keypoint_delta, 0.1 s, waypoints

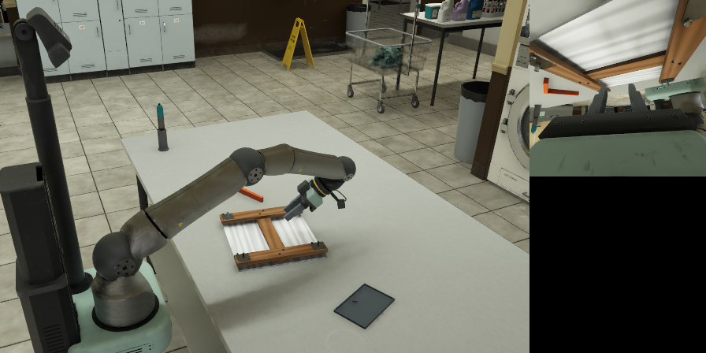R 78 831 1385, -72 70 1, -2 -1 -100, 38. Base. Camera 919, 0 45 89, 100 0 0

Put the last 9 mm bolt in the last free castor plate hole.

R536517466495468546467469550 B500500500
